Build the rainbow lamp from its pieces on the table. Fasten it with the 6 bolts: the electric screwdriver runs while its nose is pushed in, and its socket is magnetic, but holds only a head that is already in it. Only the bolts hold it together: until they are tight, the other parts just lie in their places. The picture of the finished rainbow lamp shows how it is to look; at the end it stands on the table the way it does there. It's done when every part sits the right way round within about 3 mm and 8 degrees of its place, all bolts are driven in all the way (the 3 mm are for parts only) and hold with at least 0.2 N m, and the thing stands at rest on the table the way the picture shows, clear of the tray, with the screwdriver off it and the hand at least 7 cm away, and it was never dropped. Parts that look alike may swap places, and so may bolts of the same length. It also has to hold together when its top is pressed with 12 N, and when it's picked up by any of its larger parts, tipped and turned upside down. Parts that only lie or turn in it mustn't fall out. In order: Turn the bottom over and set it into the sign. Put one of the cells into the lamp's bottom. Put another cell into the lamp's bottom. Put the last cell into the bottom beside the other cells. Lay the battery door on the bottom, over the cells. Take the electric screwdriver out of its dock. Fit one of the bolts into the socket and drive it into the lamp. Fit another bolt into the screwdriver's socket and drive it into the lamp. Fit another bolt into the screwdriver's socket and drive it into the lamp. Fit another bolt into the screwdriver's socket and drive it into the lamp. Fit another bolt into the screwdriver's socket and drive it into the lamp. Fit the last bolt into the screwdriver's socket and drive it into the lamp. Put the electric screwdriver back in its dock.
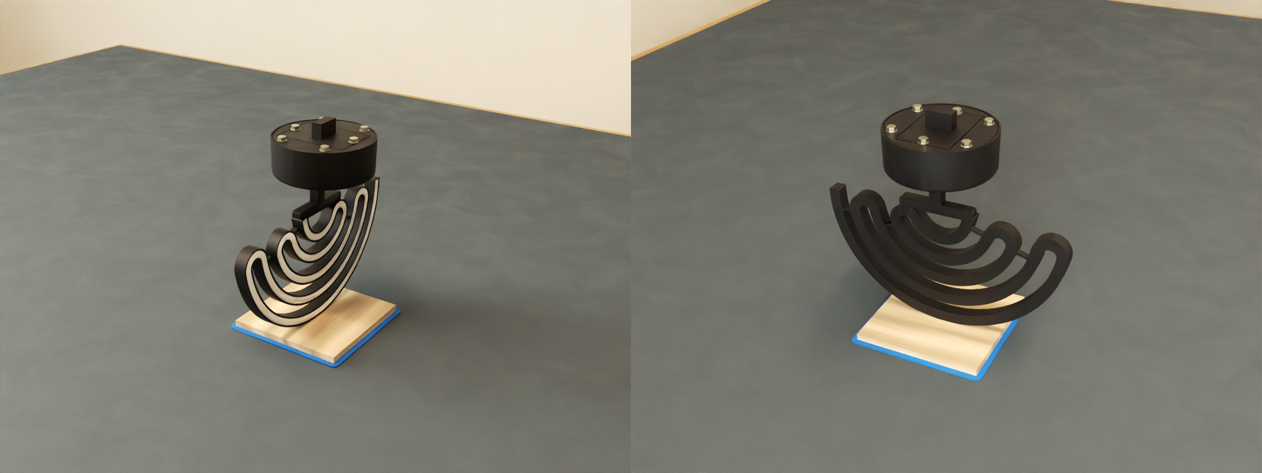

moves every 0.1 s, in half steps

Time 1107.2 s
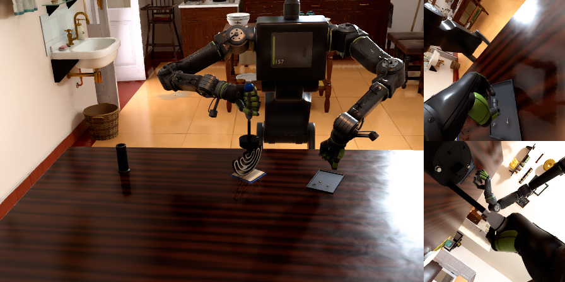C523 R531633618529510405595512530000t535563603i520537569m505535569r491531565l478530562e452630718 L600694625482598492492490401000t517464606i518442608m506456574r490460566l479461560e652615651

hold
Rm501509486
hold
Ri502507486
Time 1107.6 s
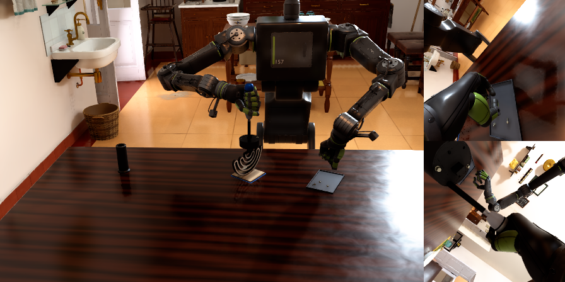C523 R531633618529510405595512530000t535563603i520537569m506535569r491531565l478530562e452630718 L600694625482598492492490401000t517464606i518442608m506456574r490460566l479461560e652615651

hold
hold
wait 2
Re610672511
Rm500509487
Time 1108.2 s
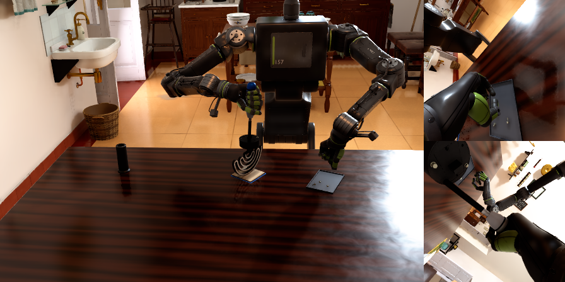C523 R533633619533508406593514534000t535563603i520536569m506535569r491531564l478530563e456637717 L599694625482598492492490401000t517464606i518442608m506456574r490460566l479461560e652615651

hold
Ri501507487
R502502501
R502500501
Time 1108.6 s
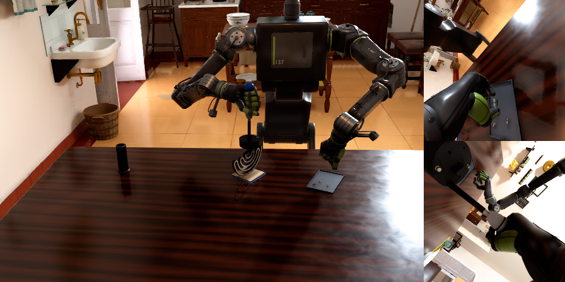C523 R531633618529510405594512531000t535563603i520536569m506536570r491531565l478530562e465650719 L600694625482598492492490401000t517464606i518442608m506456574r490460566l479461560e652615651

R503500502500502500500m499509486
R506500502502502501500
R516502494506500509500l500509486
R528508488512500518500
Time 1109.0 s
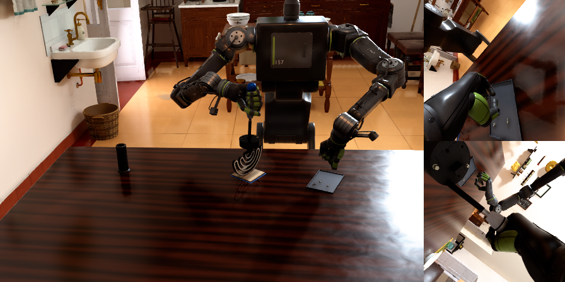C523 R533634617529515405594517531000t535563603i520536569m505536570r491531565l478530562e465649716 L600694626482598492492490401000t517464606i518442608m506456574r490460566l479461560e652615651

R531512483517500521500m500509486
R533516481518500523500r499510490 L502498501
R533518481519502525500i500508487
R531520483517502524500
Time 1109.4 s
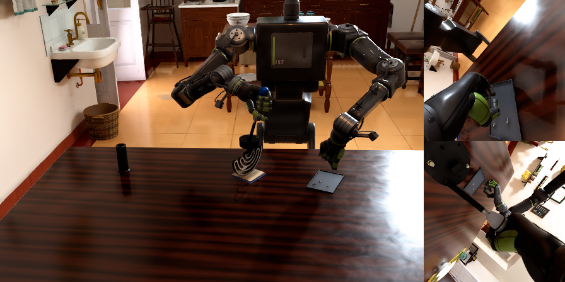C523 R539638612524533409589530534000t535563603i520536569m505536570r491531565l478530562e467644703 L600694625482598492492490401000t517464606i518442608m506456574r490460566l479461560e652615651

R530522485518500523500
R529520486518500523500i501508488
R522510489513502516500
R514496498506502509500
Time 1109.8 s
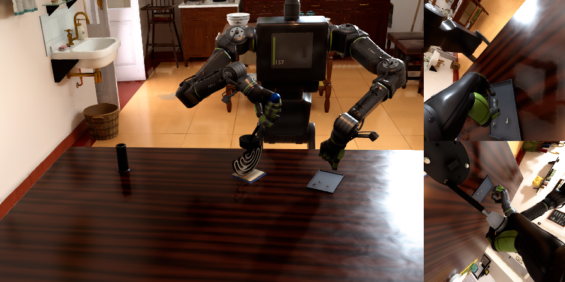C523 R544643609518547414583540539000t535563603i520537569m505536570r491531564l478530562e472640691 L600694625482598492492490401000t517464606i518442608m506456574r490460566l479461560e652615651

R510482500
R508476499
R504482498l500509485
hold
